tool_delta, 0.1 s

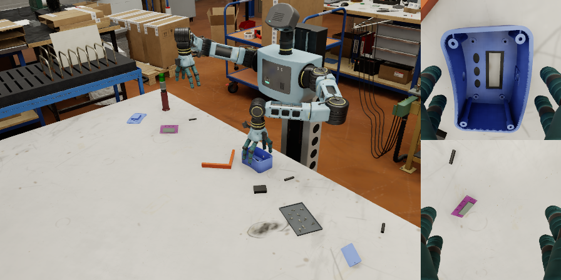R -148 641 1654, 0 100 0, 61 0 -80, 112, tips 19 -66 131, 19 66 131, -19 66 131, -19 -66 131. L 154 872 1339, 0 100 0, 80 0 60, 105, tips 19 60 131, 19 -61 131, -19 -61 131, -19 60 131. Base. Camera 929, -3 51 86, 100 6 0

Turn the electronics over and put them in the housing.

R500500500 L501499459500500500499t500500500i500500500m500500500r500500500 B500500500
